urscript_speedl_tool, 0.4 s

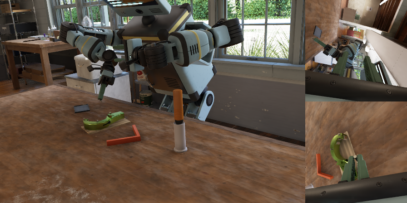R -281 402 1418, -24 79 -57, -37 47 81, 8. L -146 164 1164, -70 1 72, -1 -100 0, 38. Base. Camera 1264, -2 30 95, 100 7 0

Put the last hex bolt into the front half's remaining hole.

speedl(in_tool([-0.062, -0.117, 0.053, -0.06, 0.47, -1.04]), a=5) # right
rq_move(255) # right
speedl(in_tool([0.000, 0.000, 0.000, 0.00, 0.00, 0.00]), a=5) # left
rq_move(167) # left
set_base([0.000, 0.000, 0.000])
